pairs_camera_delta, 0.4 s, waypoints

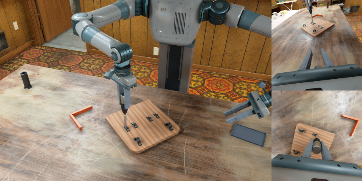R -53 62 1120, 2 82 57, -66 -42 62, 31. L 435 126 1141, -79 46 40, 8 -58 81, 40. Base. Camera 857, -1 -82 -57

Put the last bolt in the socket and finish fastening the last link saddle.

R: position x=+0 y=+5 z=+5 rotation rx=-0.2 ry=-0.1 rz=+0.2 grip=-9 | L: position x=+0 y=+0 z=+0 rotation rx=+0.0 ry=+0.1 rz=-0.1 | base forward=+0 left=+0 turn_left=+0.0
